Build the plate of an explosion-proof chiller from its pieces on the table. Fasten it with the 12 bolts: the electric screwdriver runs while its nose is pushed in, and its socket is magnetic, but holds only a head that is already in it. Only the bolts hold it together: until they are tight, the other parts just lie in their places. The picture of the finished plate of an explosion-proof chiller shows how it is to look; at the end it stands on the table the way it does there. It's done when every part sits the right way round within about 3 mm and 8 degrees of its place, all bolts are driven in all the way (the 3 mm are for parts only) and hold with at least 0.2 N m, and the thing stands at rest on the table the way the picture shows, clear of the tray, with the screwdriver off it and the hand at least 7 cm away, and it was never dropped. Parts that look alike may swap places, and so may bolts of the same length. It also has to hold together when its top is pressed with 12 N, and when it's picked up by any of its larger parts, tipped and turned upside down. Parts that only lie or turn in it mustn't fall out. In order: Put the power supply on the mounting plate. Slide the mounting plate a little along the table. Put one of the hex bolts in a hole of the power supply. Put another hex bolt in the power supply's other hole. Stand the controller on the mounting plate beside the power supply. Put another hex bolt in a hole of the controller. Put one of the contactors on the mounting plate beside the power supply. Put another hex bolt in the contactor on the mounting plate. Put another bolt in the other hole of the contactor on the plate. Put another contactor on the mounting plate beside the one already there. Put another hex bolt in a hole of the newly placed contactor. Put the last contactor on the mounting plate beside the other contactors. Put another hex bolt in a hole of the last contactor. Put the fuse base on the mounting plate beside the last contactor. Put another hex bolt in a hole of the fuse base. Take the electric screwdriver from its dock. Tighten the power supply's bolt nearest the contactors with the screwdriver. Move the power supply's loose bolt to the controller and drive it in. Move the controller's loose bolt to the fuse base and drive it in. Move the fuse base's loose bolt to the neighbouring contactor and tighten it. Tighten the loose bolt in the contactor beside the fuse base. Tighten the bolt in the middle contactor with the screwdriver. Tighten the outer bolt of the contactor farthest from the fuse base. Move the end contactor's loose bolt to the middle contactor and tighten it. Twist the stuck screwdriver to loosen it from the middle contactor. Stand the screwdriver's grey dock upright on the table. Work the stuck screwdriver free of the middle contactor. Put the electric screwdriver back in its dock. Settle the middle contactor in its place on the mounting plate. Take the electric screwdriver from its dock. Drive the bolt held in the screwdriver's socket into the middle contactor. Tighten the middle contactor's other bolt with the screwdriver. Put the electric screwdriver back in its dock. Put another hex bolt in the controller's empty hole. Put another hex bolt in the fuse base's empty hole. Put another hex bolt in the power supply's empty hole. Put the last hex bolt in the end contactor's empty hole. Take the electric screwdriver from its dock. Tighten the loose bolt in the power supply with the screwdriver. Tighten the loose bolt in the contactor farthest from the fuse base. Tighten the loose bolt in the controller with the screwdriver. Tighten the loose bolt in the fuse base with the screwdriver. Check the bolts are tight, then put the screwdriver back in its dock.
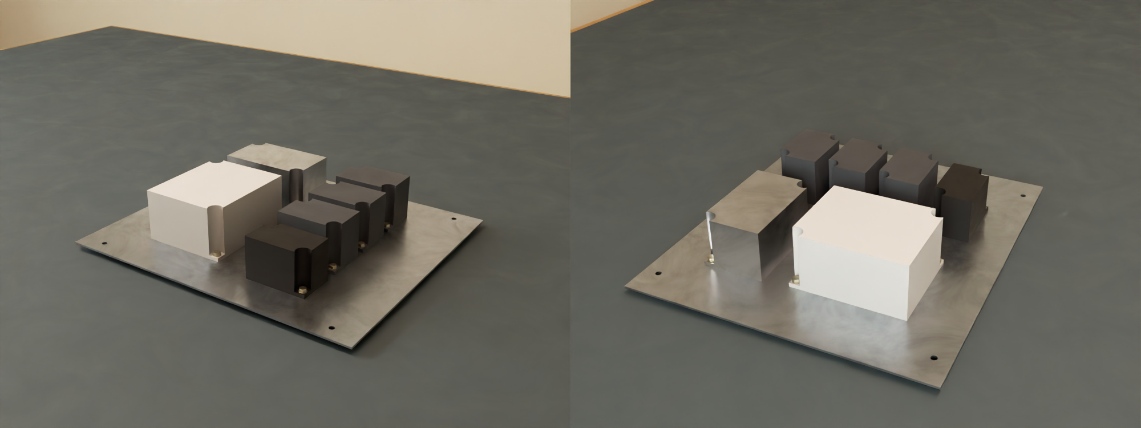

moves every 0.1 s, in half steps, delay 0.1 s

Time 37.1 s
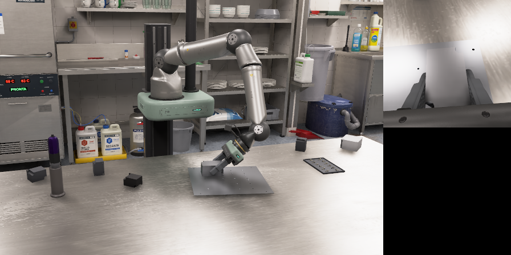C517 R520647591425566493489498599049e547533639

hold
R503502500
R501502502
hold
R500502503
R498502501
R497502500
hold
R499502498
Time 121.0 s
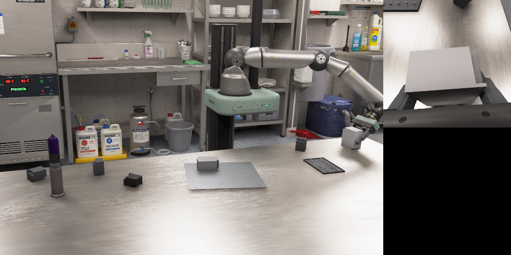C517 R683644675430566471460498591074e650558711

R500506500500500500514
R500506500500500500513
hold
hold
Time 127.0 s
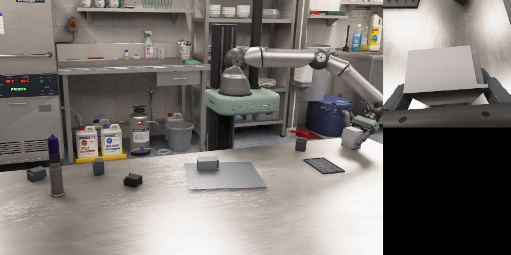C517 R683645675434570472459498591087e650551711

R504504502521500451500
R505502503526500444500
R508500504526500441500
R510500502525502440500
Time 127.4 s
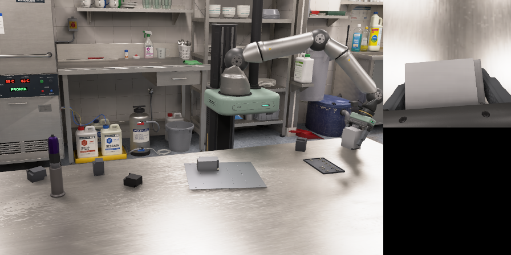C517 R683645675460590484458498591087e645531707

R508500504526502438500
R508500504526500438500
R508500504526500441500
R508500501524500448500
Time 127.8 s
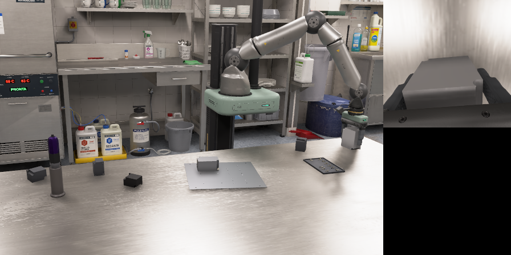C517 R685645676506600503458500591087e633513690

R507500499521500451500
R507500502520500452500
R507498502521500454500
R508494501519500460500
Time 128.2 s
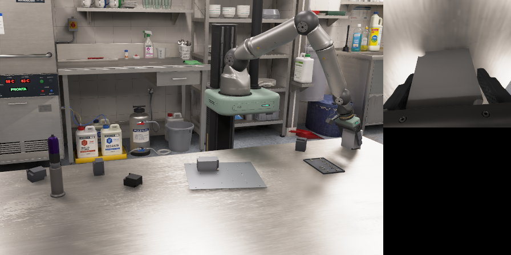C517 R686644677546587520458501591087e608520651

R507494499514500473500
R504498499507500486500
R502500499503500495460
R500502500502500499460
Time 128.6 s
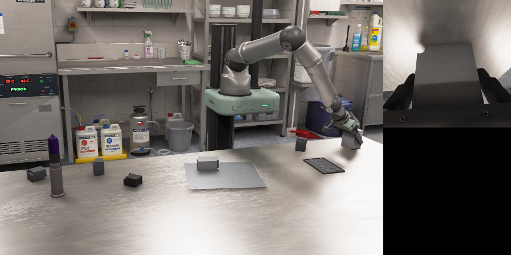C517 R687643677560576526459502591087e599529641

R500502500500500500490
R500502500500500500490
R500502500502500499490
hold
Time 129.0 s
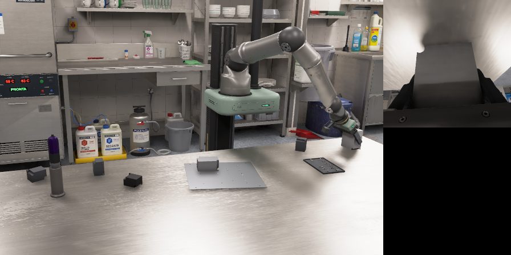C517 R687643677560576526459501591074e598529640

hold
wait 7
R500498500
R500490500
R493476495500504503500
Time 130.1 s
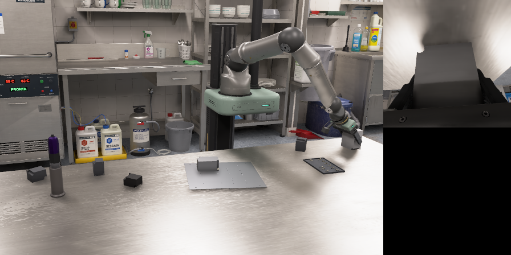C517 R687642677560575526459501591074e597529640

R481462484497510505500
R464454470495516512500
R444454456494524521500
R431456449492530525500
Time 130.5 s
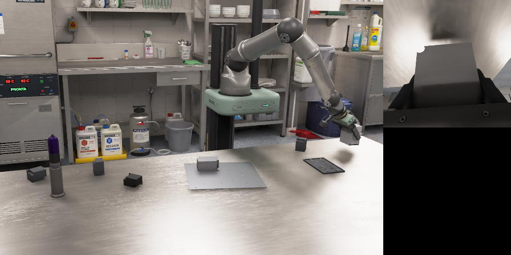C517 R683635673558579520465501594074e596518644

R421460446494532526500
R415462443496534529500
R413462440497536531500
R413460440499536530500e513434593
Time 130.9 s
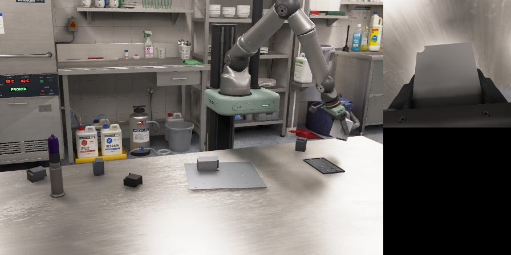C517 R666627661544590505489500599074e596497661

R411458441502536530500
R415458443505536530500
R417456445505536530500
R415456446506534529500
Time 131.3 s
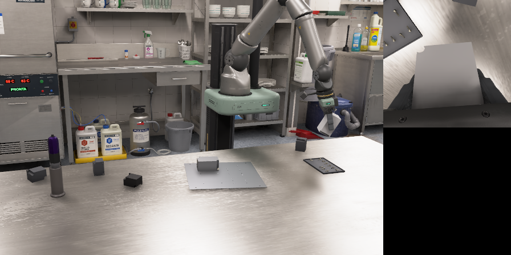C517 R648619648522597497517499599074e598485679

R412458446509534529500
R414466444512536529500
R415476446513536528500
R414490444515536527500
